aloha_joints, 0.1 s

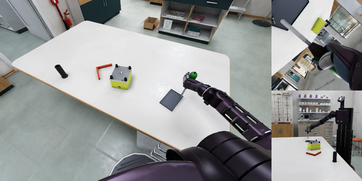R joints -35 55 21 102 -26 14 -9, 442 -440 928, 90 -41 -13, 40 91 -10, 0, tips 13 35 101, 18 38 104, 4 32 102, -10 38 102, -24 41 91. Torso joints 685. Base. Head -18 54. Camera 120 -26 1396, 56 -18 -81, -31 -95 0
[-0.610, 0.959, 0.361, 1.782, -0.452, 0.248, -0.162, 0.00, 0.013, 0.035, 0.101, 0.018, 0.038, 0.104, 0.004, 0.032, 0.102, -0.010, 0.038, 0.102, -0.024, 0.041, 0.091, 0.685, 0.000, 0.000, 0.000, -0.316, 0.941]

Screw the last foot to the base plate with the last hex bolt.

[-0.656, 0.990, 0.400, 1.817, -0.439, 0.226, -0.135, 0.00, 0.018, 0.065, 0.084, 0.014, 0.009, 0.082, 0.005, 0.025, 0.097, -0.010, 0.039, 0.102, -0.026, 0.038, 0.090, 0.685, 0.000, 0.000, 0.000, -0.315, 0.941]
